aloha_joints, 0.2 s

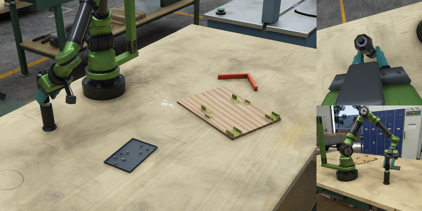R joints 30 25 -35 115 -45 78 110, 48 -314 881, -65 3 -76, 5 100 0, 39. Camera 1064 -1059 1503, -53 70 -48, 80 59 -2
[0.524, 0.439, -0.611, 2.013, -0.784, 1.356, 1.913, 0.41]

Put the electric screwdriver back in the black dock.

[0.523, 0.440, -0.611, 2.014, -0.785, 1.357, 1.914, 0.55]
